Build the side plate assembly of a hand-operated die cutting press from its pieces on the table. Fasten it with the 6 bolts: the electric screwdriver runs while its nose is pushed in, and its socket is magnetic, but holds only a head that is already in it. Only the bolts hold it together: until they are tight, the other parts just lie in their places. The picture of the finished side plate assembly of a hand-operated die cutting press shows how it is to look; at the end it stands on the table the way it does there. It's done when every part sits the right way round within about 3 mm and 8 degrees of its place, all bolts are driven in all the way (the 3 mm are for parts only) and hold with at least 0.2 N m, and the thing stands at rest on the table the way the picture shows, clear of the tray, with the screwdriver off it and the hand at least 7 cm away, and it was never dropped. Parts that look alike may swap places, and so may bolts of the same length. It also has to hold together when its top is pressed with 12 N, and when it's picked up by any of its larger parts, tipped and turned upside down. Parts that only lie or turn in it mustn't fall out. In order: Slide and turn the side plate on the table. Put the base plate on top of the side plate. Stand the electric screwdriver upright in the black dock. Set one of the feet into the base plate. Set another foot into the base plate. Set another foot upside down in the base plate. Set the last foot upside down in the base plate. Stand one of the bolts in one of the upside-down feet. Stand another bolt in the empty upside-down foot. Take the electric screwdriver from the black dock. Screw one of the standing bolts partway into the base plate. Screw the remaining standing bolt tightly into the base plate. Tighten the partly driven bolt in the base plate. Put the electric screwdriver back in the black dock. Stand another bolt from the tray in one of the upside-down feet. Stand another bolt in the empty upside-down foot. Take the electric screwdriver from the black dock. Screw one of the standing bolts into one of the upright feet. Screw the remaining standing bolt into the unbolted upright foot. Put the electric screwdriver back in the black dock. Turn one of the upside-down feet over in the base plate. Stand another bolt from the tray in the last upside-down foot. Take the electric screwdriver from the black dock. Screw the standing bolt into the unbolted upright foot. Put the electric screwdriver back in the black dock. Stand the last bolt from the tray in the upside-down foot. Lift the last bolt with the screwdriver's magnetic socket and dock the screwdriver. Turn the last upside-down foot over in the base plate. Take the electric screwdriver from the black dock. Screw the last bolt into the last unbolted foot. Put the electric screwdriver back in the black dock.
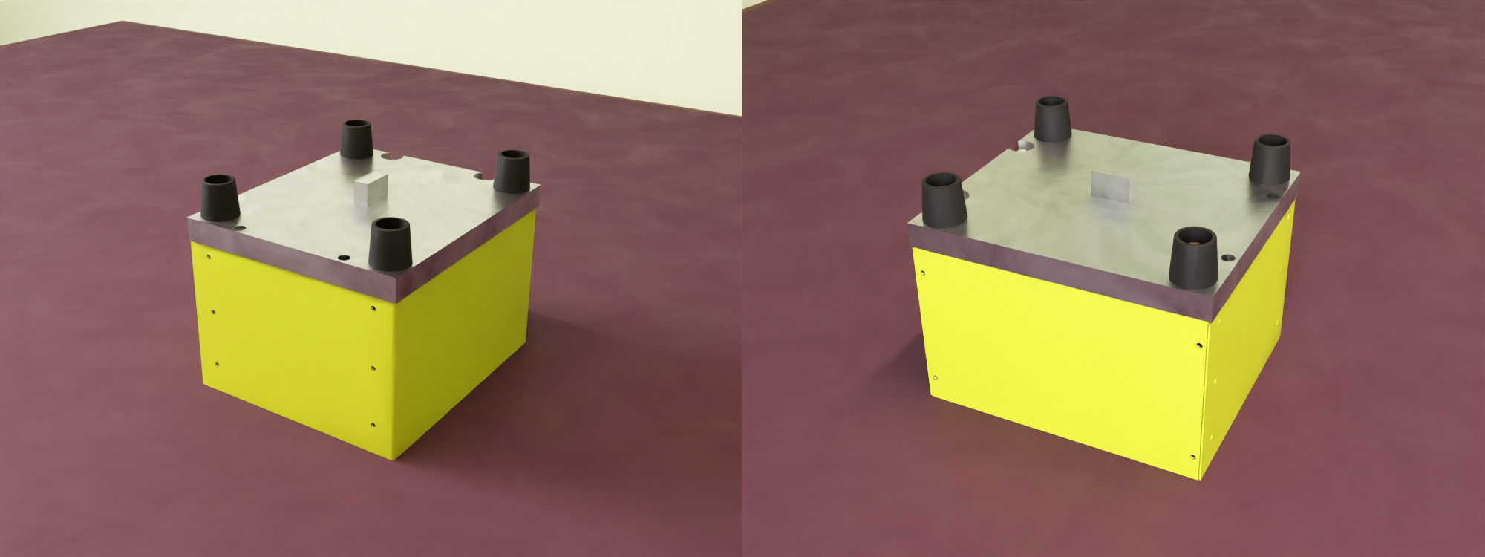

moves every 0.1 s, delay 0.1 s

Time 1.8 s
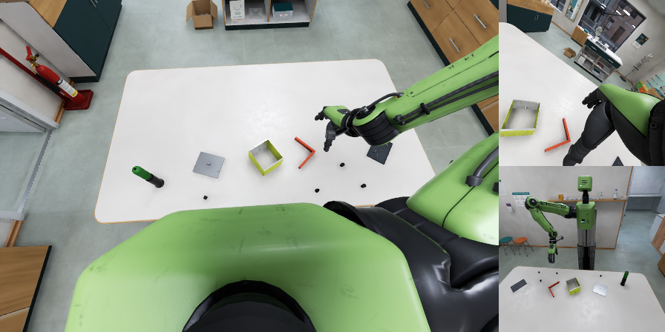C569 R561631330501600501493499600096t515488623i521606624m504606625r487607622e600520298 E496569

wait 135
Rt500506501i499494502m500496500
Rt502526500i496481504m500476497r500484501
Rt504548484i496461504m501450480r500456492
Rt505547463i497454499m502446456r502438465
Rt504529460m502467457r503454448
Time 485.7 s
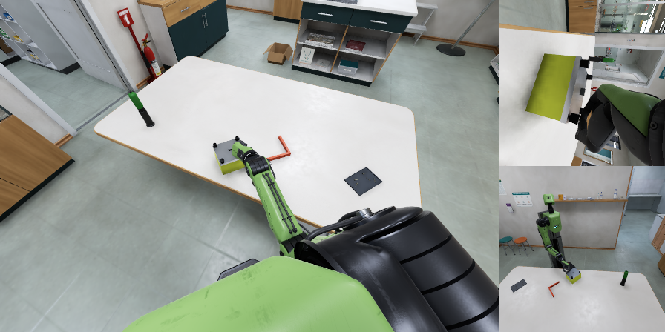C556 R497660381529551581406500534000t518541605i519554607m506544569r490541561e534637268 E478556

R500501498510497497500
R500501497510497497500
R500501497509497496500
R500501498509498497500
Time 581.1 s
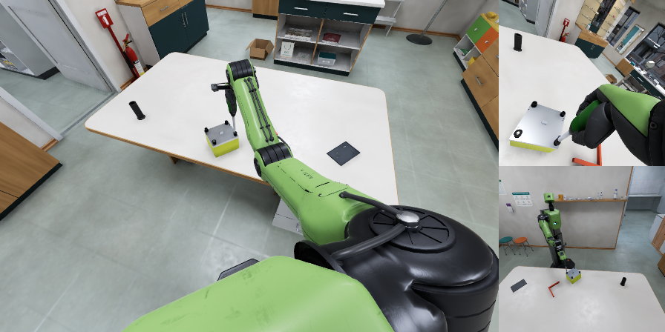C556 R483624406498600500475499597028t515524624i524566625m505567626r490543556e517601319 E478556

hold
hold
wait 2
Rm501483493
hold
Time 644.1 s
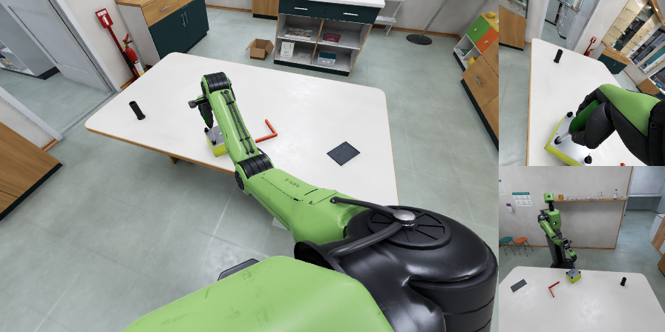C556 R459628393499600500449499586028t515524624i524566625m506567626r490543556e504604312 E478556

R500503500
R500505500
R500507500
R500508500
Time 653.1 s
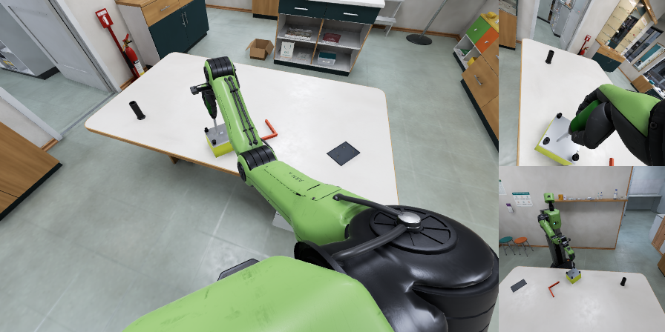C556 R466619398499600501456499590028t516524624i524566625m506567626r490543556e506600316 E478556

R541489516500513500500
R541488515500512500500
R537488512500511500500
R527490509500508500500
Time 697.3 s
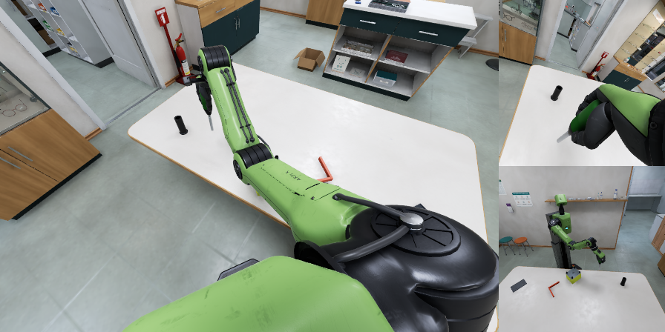C556 R460611393496600499454499589028t516523624i525566625m506567626r490543556e506598313 E478556

B568502536
R500498498 B565502534
R501498499 B561502532
R504498500 B555502528
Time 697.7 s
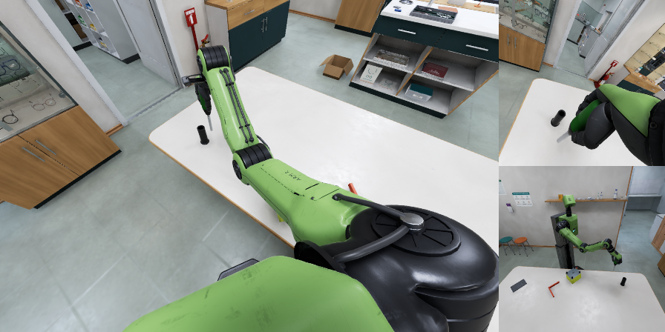C557 R460611393496600499453499588028t516523624i525566625m506567626r490543556e505598313 E478556

R507497500501501500500t503532489 B549502524
R509497499501502500500 B541501520
R511498500500503500500 B532501515
R513498500500503500500 B523501511
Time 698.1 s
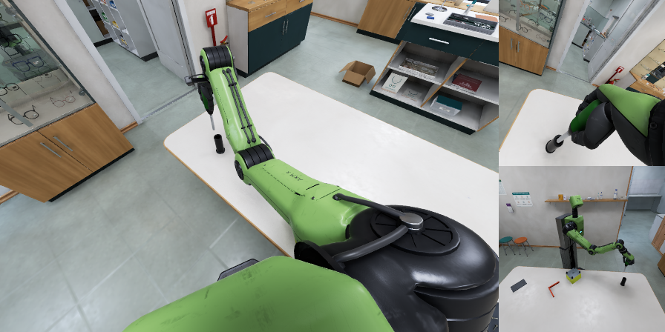C557 R463611393497600500455499589028t516523624i525566625m506567626r490543556e506599314 E478556

R512497500501502500500 B513501506
R512497500501502499500m500485493
R512496499500502499500
R509496499500502500500
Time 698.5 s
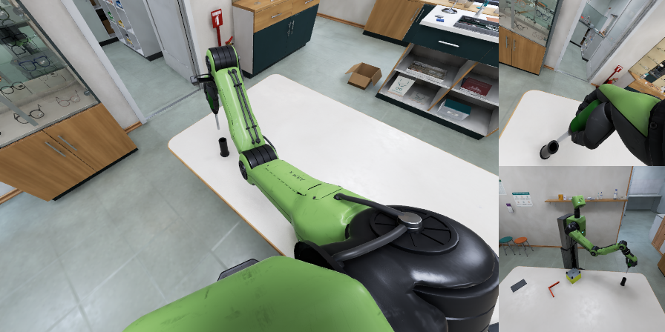C557 R468611395498600500458499591028t516523624i525566625m506567626r490543556e507600316 E478556

R504498500m500485494
R500500501
Ri496483494
hold
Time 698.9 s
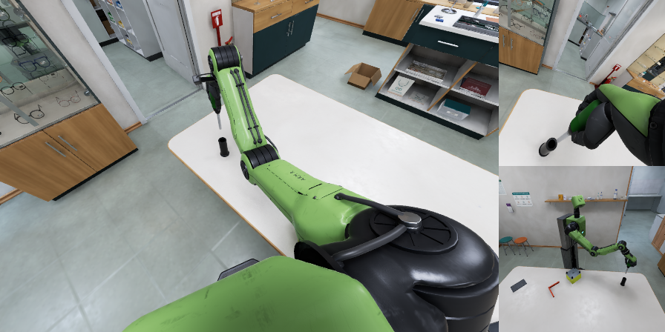C556 R469611395498600500460499592028t516523624i525566625m507567626r490543556e508600317 E478556

hold
R501498499
hold
R499500500 B500500500
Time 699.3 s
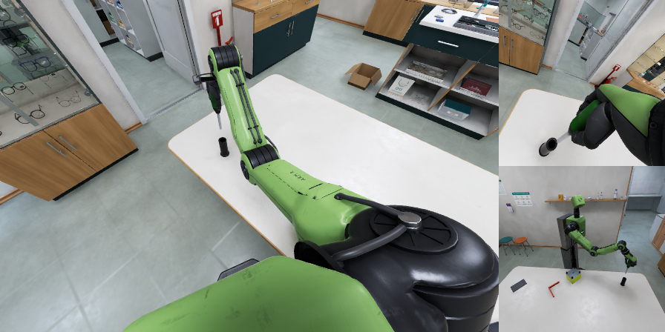C556 R469611395498600500460499592028t516523624i523566625m507567626r490543556e508600317 E478556

R498506500
R497514501
R497525501
R498532501500499500500
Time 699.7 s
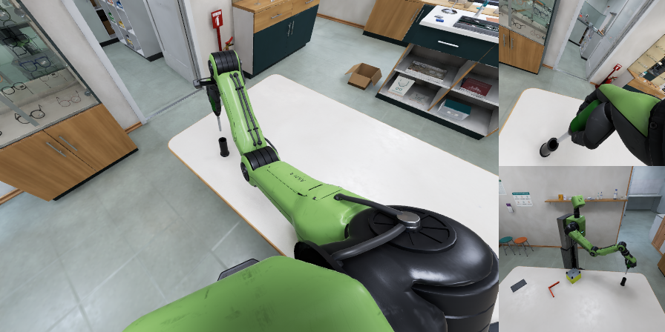C556 R468615396497600500460499591028t516523624i523566625m507567626r490543556e508601316 E478556

R498530500i498484495
R498522499
R499510499
R500503499i498483494
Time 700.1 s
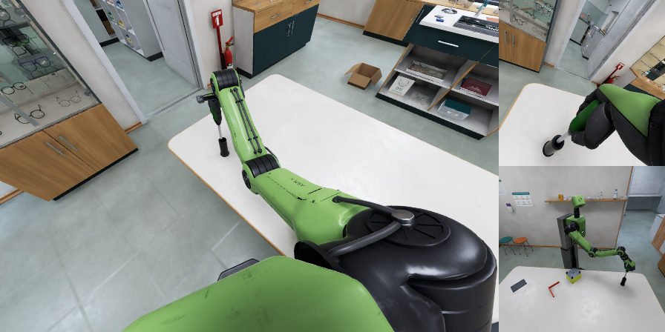C556 R468627395498600500459499591028t516523624i523566625m507567626r490543556e509606313 E478556

hold
hold
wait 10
R500499500
R500501501
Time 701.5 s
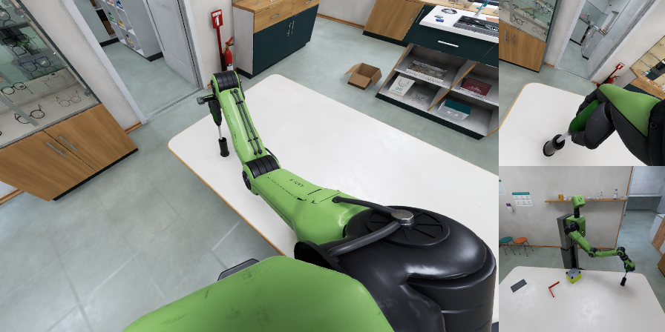C556 R468627396497600500459499591028t516523624i524566625m507567626r490543556e509606313 E478556

R501506501501499499500
R501513501
R500520501501499499500
R500524501
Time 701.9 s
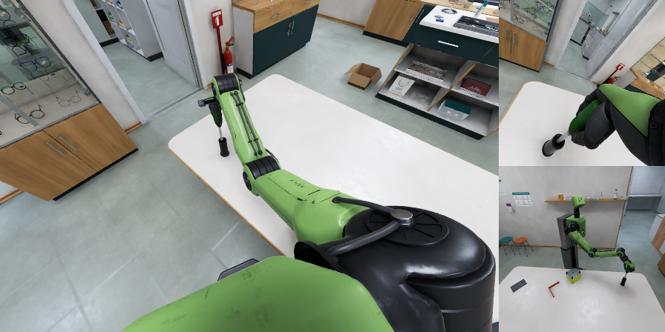C556 R468630396498600501458499591028t516523624i524566625m507567626r490543556e510607312 E478556

R500528500
R500531500i498484495
R500530500
R500528499
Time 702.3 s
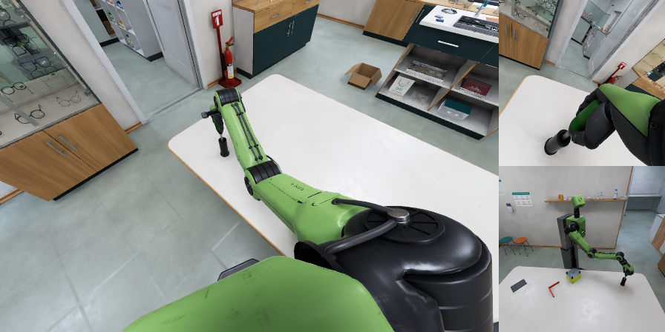C556 R468643397499600501457498590028t516523624i524566625m507567626r490543556e511610310 E478556

R500522499
R500516498
R500509499
R500505499
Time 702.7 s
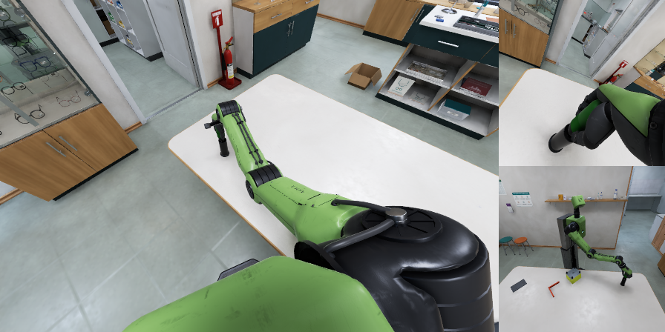C556 R468653396499600501457498590028t516523624i524566625m507567626r490543556e511611308 E478556

hold
hold
hold
Rm499484493
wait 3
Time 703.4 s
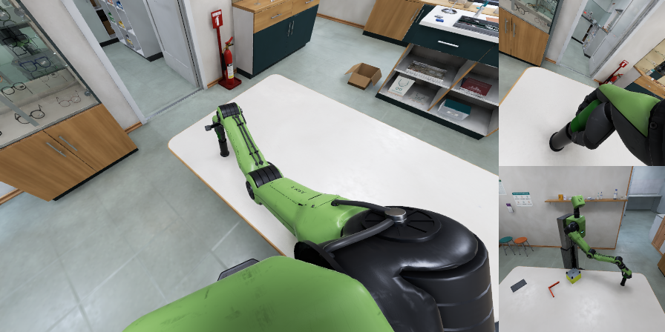C556 R468655396499600501457498590028t515523624i524565625m507567626r490543556e511612308 E478556

R499500500
R499501501
R499501501
R500502500
R500503500
Rt504533489
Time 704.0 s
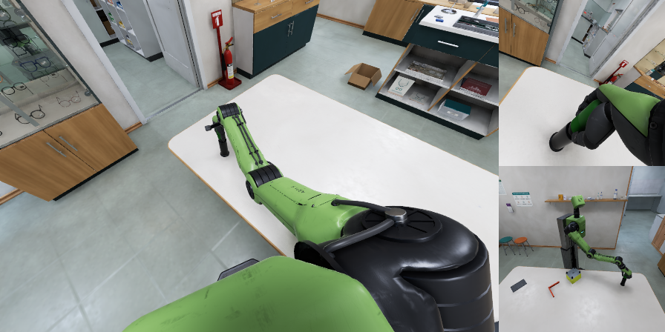C556 R468655397499600501457498590028t515523624i524565625m507566626r490543556e511612309 E478556

R500499500
hold
hold
Rt505533489
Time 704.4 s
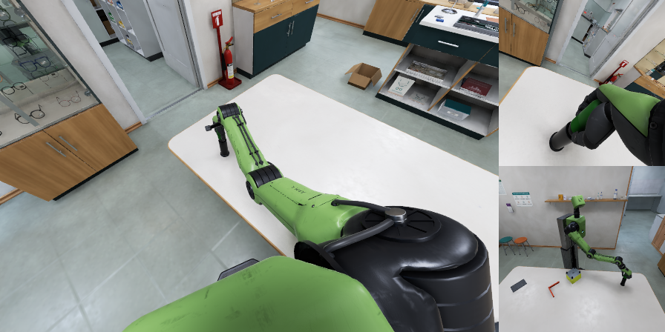C556 R468655396499600501458498591028t515523624i524565625m507566626r490543556e511612308 E478556

hold
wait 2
R499501500t502517496i498492498m500492497
Rt499500500i500499500m500499500
Rt500499500i500502500m500502500
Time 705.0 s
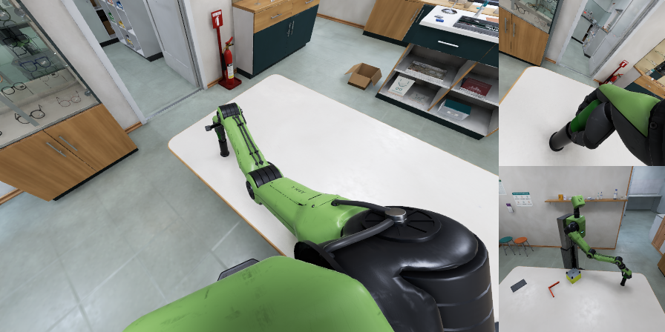C556 R468655397499600501458498591028t516522624i524565625m507566626r490543556e511612309 E478556

Rt500498500i500503500m500503500
Rt500498500i500504500m500504500
Rt500494500i500508500m500508500r500499503
Ri500508500m500508500r500499505
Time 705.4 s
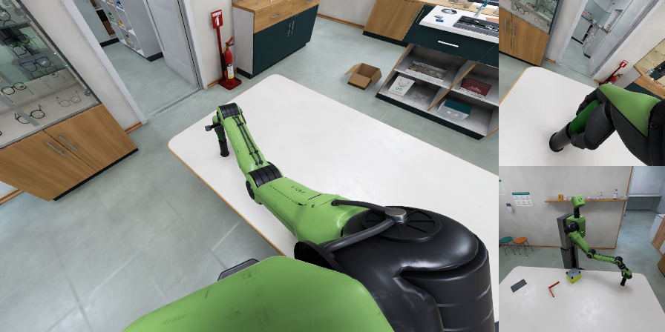C556 R468655397499600502458498591035t515519624i524569626m507570626r490543556e511612309 E478556

R500500500t500498500r500499505
Rt500501500i499503500r500499506
Rm500500499r500499505
Rt500494500i500508500m500507499r500499504
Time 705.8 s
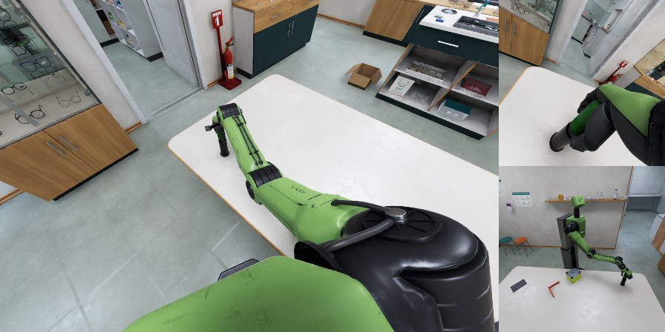C556 R468655397499600501458498591047t515515624i524577626m507578626r490541562e511612309 E478556

Rt500490500i500510500m500510500
Rr500500501
hold
hold
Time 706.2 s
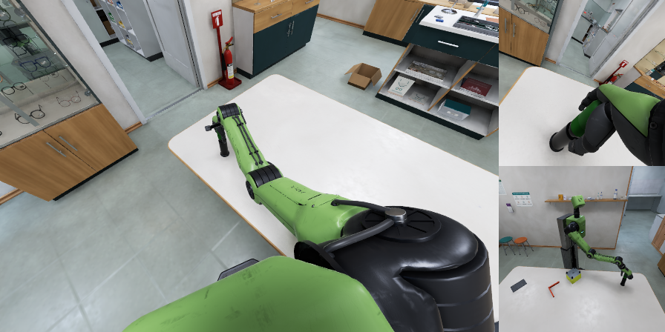C556 R468655397499600501458498591063t515508625i524586626m507586626r490540565e511612309 E478556

Ri500501500
R500498500
R501495500
R501489500
R501483501
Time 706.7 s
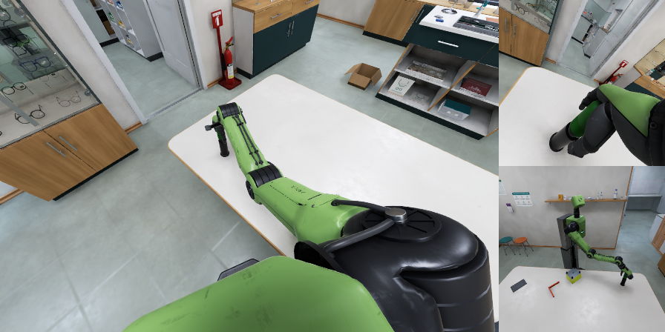C556 R468654397499600501458498591066t515506624i524587626m507587626r490540566e511612309 E478556

R500474501
R500466502
R499461501
R499461500
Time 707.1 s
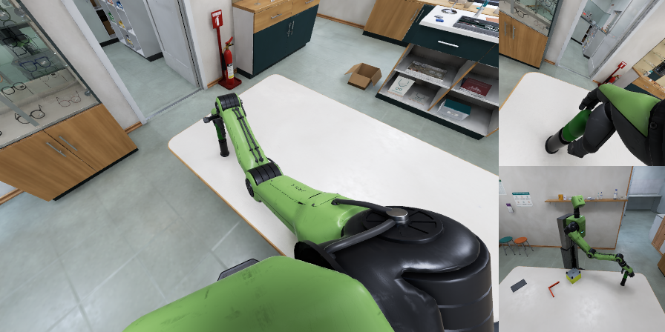C556 R468644397499600502458498591066t515506624i524587626m507587626r490540566e511610310 E478556

R500467499
R501476500
R500486500
R500494500
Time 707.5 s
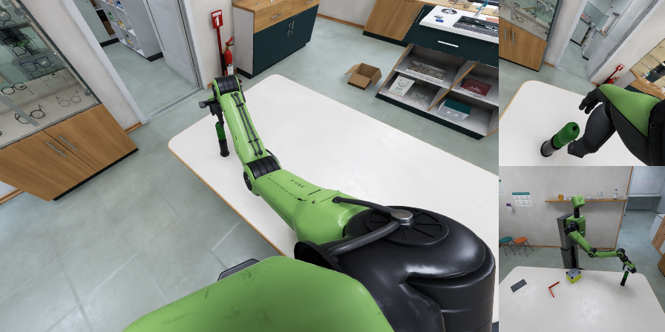C556 R468630397499600502458498591066t515506624i524587626m507587626r490540566e510606313 E478556

hold
R500500500
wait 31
Rt500497500i498504500m499490497
Rt500491500i496511500m498470483
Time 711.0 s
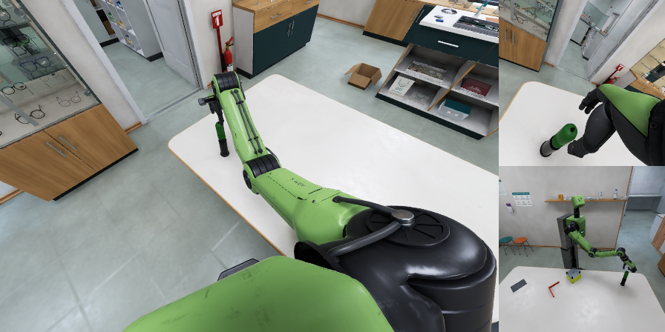C556 R468628397499600501458498591066t515506624i524587626m507587626r490540566e509606313 E478556

Rt500485499i494515499m499461465
Rt500485499i494511499m501472459
Ri495507498m501487471
hold
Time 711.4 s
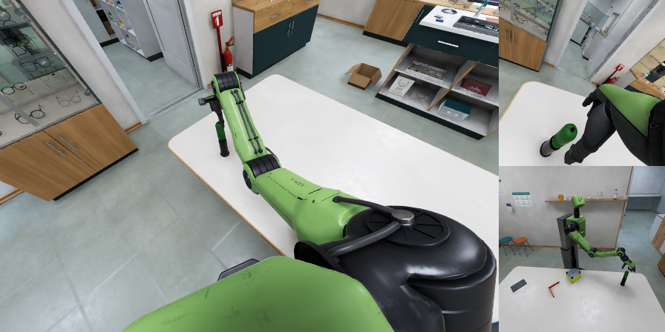C556 R468628397499600501458498591068t515492624i518603625m505547591r490540566e509606313 E478556

Rm500498493
hold
hold
hold
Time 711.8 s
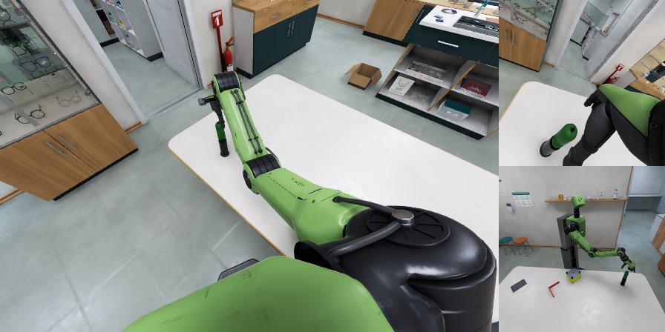C556 R468628397499600501458498591071t515488623i515604624m506543575r490540566e509606313 E478556

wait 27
R501500500500501500500t500512502i500494501
R503501500499503501500t500516500i500488501
R506502500497505501500t500516496i500488500
R509504500495509502500t500512490
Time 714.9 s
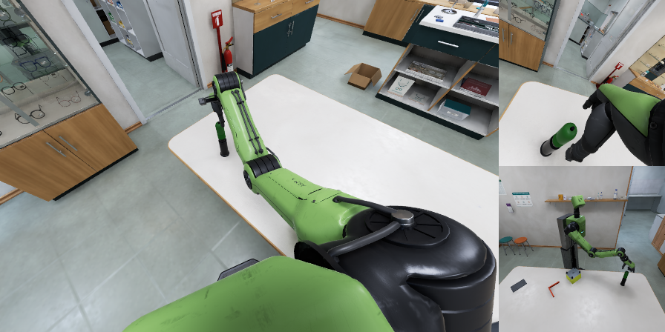C556 R469629397498600500460499592052t515501624i515594627m506543575r490540566e510606313 E478556

R513505500493512503500t501512484i500491488
R515505500492514503500t501511487i501488482
R516505500492515503500t501513492i501490485
R517504500493516504500t501510498i502491493
